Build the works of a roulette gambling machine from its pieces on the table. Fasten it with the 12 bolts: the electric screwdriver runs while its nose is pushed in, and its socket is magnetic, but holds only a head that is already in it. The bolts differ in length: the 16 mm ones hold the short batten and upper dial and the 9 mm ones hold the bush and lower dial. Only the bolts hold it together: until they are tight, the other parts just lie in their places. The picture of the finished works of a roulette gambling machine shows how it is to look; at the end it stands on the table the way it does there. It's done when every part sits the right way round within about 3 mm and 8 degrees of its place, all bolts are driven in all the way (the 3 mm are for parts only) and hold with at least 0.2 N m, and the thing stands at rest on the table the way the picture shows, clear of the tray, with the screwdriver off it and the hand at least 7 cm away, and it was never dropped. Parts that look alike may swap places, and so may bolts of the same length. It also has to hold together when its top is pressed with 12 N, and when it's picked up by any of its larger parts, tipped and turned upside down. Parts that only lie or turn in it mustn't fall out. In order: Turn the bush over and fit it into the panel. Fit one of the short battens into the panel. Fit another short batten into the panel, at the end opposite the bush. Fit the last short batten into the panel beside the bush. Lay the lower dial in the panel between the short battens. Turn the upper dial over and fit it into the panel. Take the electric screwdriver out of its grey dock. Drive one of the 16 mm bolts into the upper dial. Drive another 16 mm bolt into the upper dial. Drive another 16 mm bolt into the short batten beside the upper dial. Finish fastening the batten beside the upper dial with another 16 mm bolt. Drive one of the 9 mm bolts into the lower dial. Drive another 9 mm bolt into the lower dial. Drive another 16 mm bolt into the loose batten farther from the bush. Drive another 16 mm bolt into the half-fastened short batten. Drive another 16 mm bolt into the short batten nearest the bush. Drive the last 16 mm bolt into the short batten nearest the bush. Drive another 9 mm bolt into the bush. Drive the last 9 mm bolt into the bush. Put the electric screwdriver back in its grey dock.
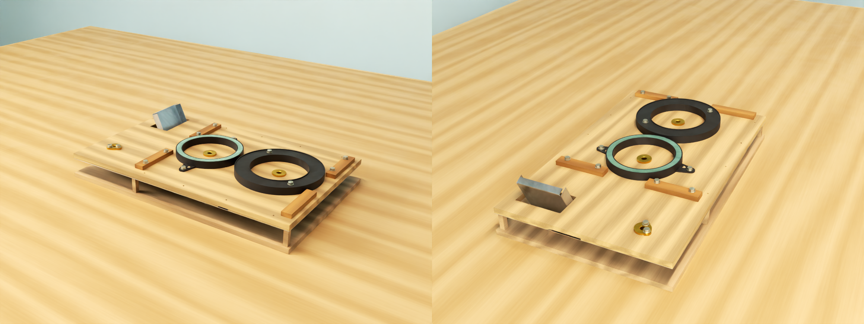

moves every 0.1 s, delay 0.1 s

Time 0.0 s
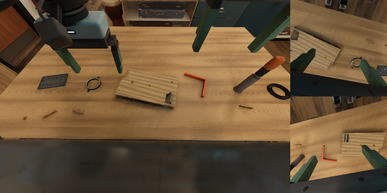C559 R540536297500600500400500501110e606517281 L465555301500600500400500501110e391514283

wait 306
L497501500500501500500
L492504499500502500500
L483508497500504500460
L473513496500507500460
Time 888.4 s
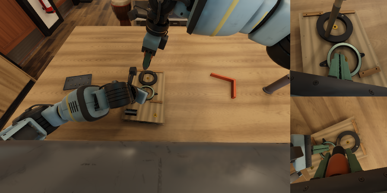C559 R504575337481598505527500596037e583528298 L500609323534574557586500449002e408590278

hold
hold
hold
hold
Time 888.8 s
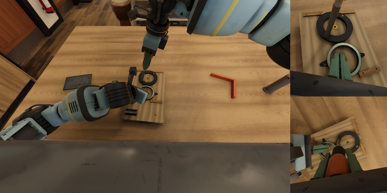C559 R504575337480598505527500596037e583528298 L500609323534574557586500449002e408590278

L500503501
L500504501
L500505501
hold
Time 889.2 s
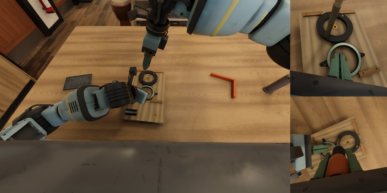C559 R504575337481598505527500596037e583528298 L500609323534574557586500449002e408591278

hold
hold
hold
hold
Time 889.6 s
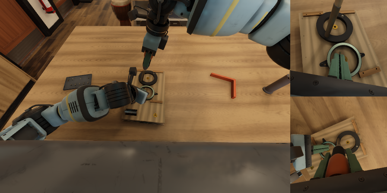C559 R504575337480598505527500596037e583528298 L500609323534574558586500449002e408591278

hold
hold
R500500501
R499500501499500498500
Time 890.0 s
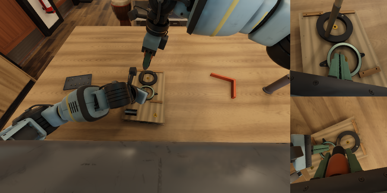C559 R504575337481598505527500596037e583528298 L500609323534574558586500449002e408591278

R497500501499500497500
R497499501499500497500
R497499501499500497500
R497499501499500496500
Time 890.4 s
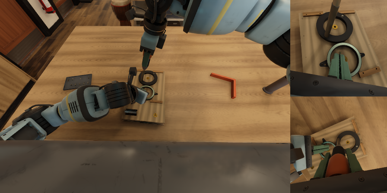C559 R503575337484599504527501596037e579527299 L500609323534574558586499449002e408591278

R497499501499500496500
R498500501499500497500
R500500501
R500499501
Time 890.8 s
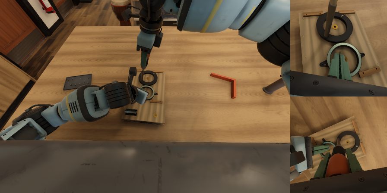C559 R501575337488599503527500596037e576526299 L500609323534574558586499449002e408591278

R501499501499500499500
hold
hold
hold
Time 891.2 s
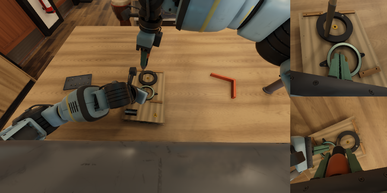C559 R501575337488599503527501596037e575526299 L500609323534574557586499449002e408591278

hold
R500500501
hold
hold
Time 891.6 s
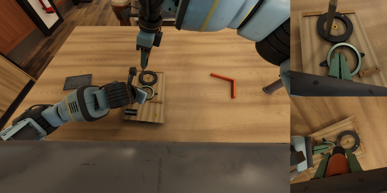C559 R501575337489599502527501596037e575526299 L500609323534574558586500449002e408591278

hold
hold
hold
hold
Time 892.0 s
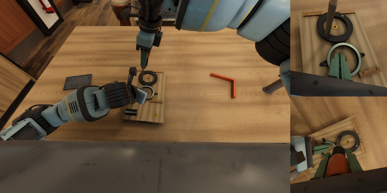C559 R501575337489599502527501596037e575526299 L500609323534574558586500449002e408591278

hold
hold
hold
hold
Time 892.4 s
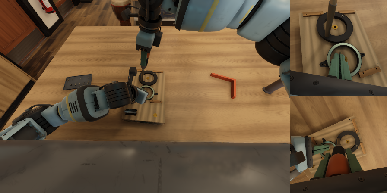C559 R501575337489599502527501596037e575526299 L500609323534574558586500449002e408591278

hold
hold
hold
hold
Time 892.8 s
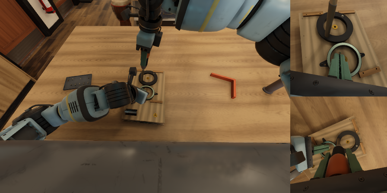C559 R501575337489599502527501596037e575526299 L500609323534574558586500449002e408591278

hold
hold
hold
hold
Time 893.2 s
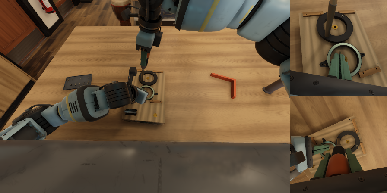C559 R501575337489599502527501596037e575526299 L500609323534574558586500449002e408591278

hold
hold
R500499501
hold
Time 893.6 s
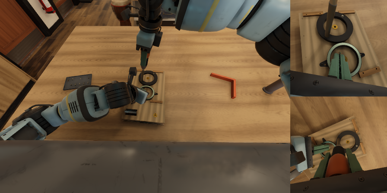C559 R501575337489599502527501596037e575526299 L500609323534574558586500449002e408591278

R499498501
R499496501
hold
R500498500
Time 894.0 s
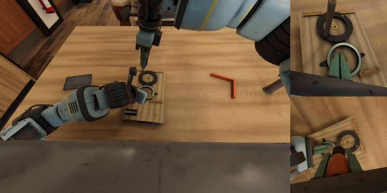C559 R501574338489599503527501596037e575526299 L500609323534574558586500449002e408591278

hold
hold
R501499501
hold
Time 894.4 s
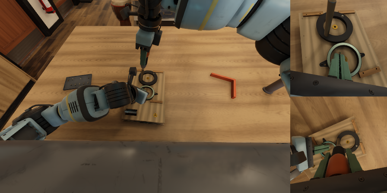C559 R501574337489599503527501596037e575526299 L500609323534574558586500449002e408591278

hold
hold
hold
hold
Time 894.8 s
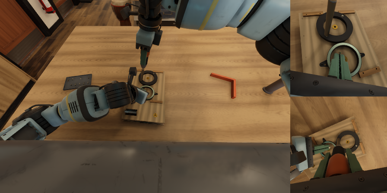C559 R501574338489599502527501596037e575526299 L500609323534574558586500449002e408591278

hold
hold
hold
hold
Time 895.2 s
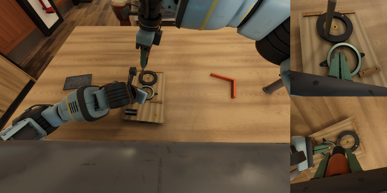C559 R501574338489599502527501596037e575526299 L500609323534574558586500449002e408591278

hold
hold
hold
hold
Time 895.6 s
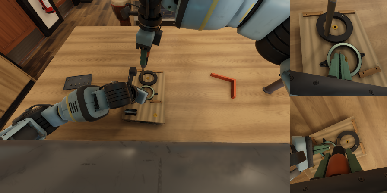C559 R501574338489599502527501596037e575526299 L500609323534574558586500449002e408591278

hold
hold
hold
hold
